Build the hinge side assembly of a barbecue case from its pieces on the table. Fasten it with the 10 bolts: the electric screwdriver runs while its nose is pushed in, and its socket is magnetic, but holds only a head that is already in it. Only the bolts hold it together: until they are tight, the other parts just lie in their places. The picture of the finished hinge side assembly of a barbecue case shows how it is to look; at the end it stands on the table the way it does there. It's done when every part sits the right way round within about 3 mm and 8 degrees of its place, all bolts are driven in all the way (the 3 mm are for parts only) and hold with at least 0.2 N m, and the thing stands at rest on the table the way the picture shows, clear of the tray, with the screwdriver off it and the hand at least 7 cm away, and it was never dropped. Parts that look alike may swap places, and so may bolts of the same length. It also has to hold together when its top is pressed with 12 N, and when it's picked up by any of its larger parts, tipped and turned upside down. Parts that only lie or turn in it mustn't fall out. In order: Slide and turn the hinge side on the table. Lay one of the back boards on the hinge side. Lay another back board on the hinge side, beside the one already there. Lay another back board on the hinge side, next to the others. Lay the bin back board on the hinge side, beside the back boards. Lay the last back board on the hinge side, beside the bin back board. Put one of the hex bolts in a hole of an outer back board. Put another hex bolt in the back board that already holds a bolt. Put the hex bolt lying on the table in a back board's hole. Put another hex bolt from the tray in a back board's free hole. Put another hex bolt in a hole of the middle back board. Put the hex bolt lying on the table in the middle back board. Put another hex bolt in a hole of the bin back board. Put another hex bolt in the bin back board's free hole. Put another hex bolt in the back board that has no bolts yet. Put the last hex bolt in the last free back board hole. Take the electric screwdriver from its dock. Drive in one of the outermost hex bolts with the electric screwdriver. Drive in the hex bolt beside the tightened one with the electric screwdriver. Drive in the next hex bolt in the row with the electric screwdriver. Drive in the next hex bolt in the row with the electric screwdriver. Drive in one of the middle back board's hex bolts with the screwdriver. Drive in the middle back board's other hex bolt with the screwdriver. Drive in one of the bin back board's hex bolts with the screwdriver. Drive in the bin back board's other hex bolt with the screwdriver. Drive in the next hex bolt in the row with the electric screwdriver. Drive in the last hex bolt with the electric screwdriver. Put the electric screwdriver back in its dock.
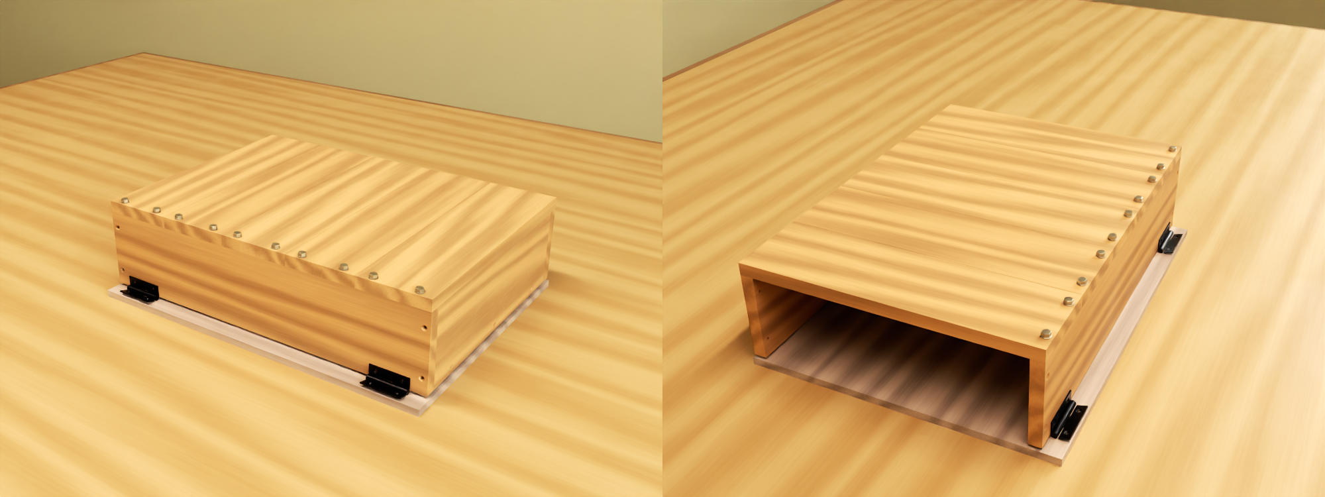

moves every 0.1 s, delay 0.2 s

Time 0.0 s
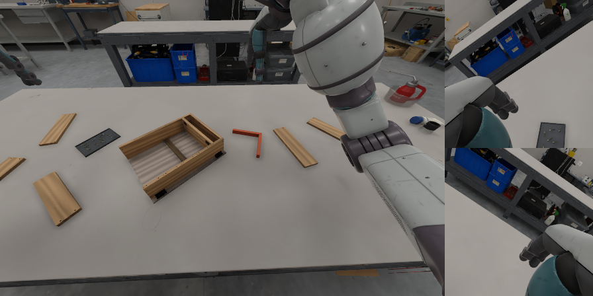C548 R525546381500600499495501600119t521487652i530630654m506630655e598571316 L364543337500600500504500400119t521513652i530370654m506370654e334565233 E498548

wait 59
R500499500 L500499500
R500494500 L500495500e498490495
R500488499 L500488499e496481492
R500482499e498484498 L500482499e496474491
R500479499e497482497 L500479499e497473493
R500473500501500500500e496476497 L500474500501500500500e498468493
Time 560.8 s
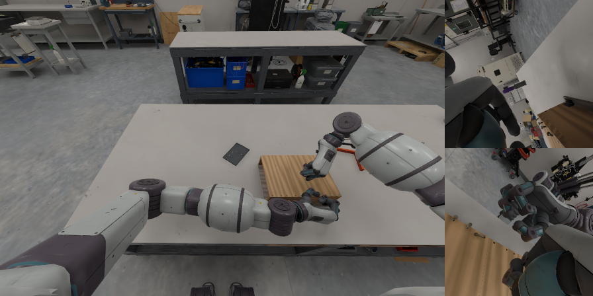C551 R585642335462591515460499408000t546579626i530552580m507550580e653591251 L596639309556524579419497558001t524458633i527426635m508446593e433624299 E500550

hold
hold
hold
hold
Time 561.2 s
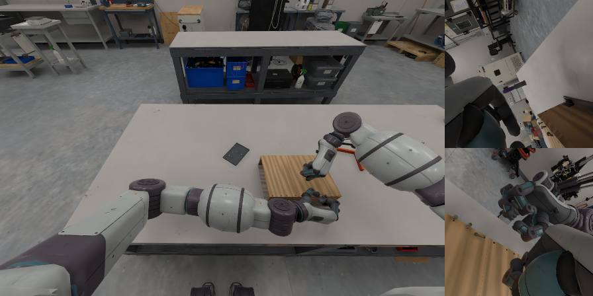C551 R585642335462591515460499408000t546579626i530552580m507550580e653591251 L596639309556524579419497558001t524458633i527426635m508446593e433624299 E500550

hold
hold
hold
hold
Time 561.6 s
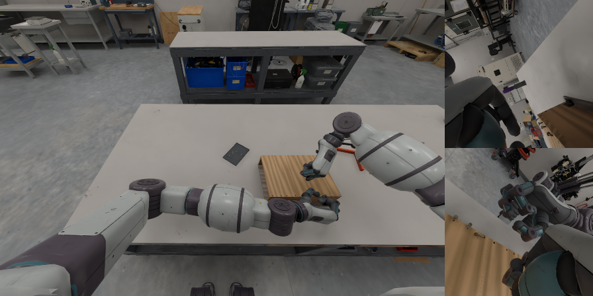C551 R585642335462591515460499408000t546579626i530552580m507550580e653591251 L596639309556524579419497558001t524458633i527426635m508446593e433624299 E500550

hold
hold
hold
hold
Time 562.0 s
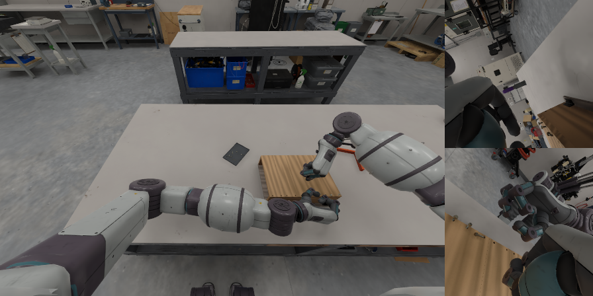C551 R585642335462591515460499408000t546579626i530552580m507550580e653591251 L596639309556524579419497558001t524458633i527426635m508446593e433624299 E500550

hold
hold
hold
hold
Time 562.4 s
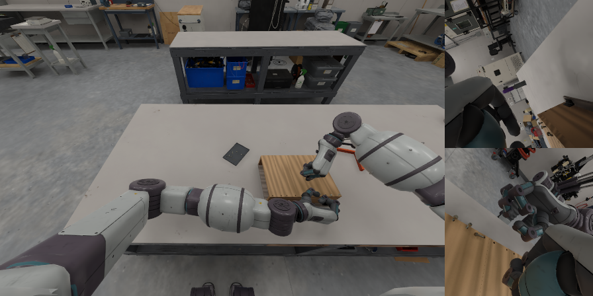C551 R585642335462591515460499408000t546579626i530552580m507550580e653591251 L596639309556524579419497558001t524458633i527426635m508446593e433624299 E500550

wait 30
Lt500499500i500501500
L496500500499498500500t500498500m500500499
L491500501497496499500m500500497
R500499500 L484500501494492497500t500498499m500501496
L478499502492489495500i500501500m500500496
